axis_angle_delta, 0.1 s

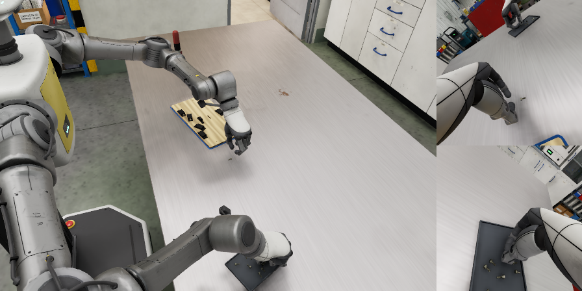R 579 -486 6, 0 4 -100, 100 -5 0, 0, tips 19 46 122, 20 55 124, 7 47 74, -11 44 66. L 627 -89 30, -3 -1 -100, -29 96 0, 3, tips 17 -37 122, 18 -65 124, 7 -47 80, -11 -43 71. Base. Camera 327 -848 794, 22 70 -67, 95 -30 0

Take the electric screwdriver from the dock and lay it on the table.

right position: 0.0 0.0 -0.2; rotation: -0.38 0.80 -0.46 0.1; thumb: 0.0 0.4 -0.1; index: 0.1 -0.4 -0.2; middle: 0.0 0.0 0.1; ring: 0.0 0.0 0.0
left position: 0.0 0.0 0.7; gripper: 0.3; thumb: 0.0 0.0 0.0; index: 0.0 0.0 0.0; middle: 0.0 0.0 -0.1; ring: 0.0 0.0 0.0
